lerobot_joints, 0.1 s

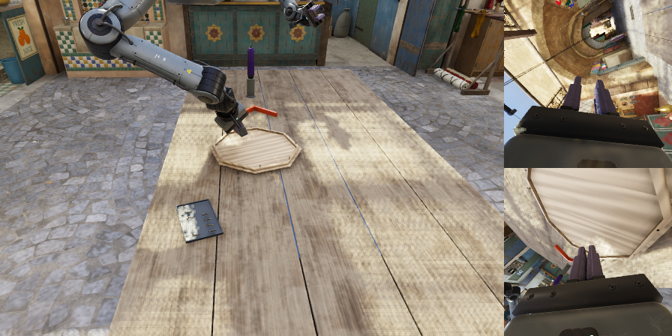R joints -46 45 12 114 -61 -3 -60, 191 -285 96, 14 64 -76, -62 -54 -57, 6. L joints 74 70 -121 111 40 45 128, 426 166 411, 20 -96 21, 61 -5 -79, 27. Torso joints 533. Base. Camera 389 -1292 595, -13 83 -54, 99 16 1
{"right_j1.pos": -45.9, "right_j2.pos": 44.8, "right_j3.pos": 12.4, "right_j4.pos": 114.0, "right_j5.pos": -60.8, "right_j6.pos": -3.1, "right_j7.pos": -59.9, "right_grip.pos": 7, "left_j1.pos": 74.4, "left_j2.pos": 70.4, "left_j3.pos": -121.4, "left_j4.pos": 110.9, "left_j5.pos": 39.8, "left_j6.pos": 45.5, "left_j7.pos": 127.6, "left_grip.pos": 28, "t1.pos": 532.9, "forward.pos": 0.0, "left.pos": 0.0, "turn_left.pos": 0.0}

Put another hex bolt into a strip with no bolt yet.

{"right_j1.pos": -40.8, "right_j2.pos": 45.0, "right_j3.pos": 6.5, "right_j4.pos": 116.4, "right_j5.pos": -64.6, "right_j6.pos": -8.5, "right_j7.pos": -47.7, "right_grip.pos": 0, "left_j1.pos": 74.3, "left_j2.pos": 70.4, "left_j3.pos": -121.4, "left_j4.pos": 110.9, "left_j5.pos": 39.8, "left_j6.pos": 45.5, "left_j7.pos": 127.6, "left_grip.pos": 28, "t1.pos": 533.0, "forward.pos": 0.1, "left.pos": -0.1, "turn_left.pos": 0.0}
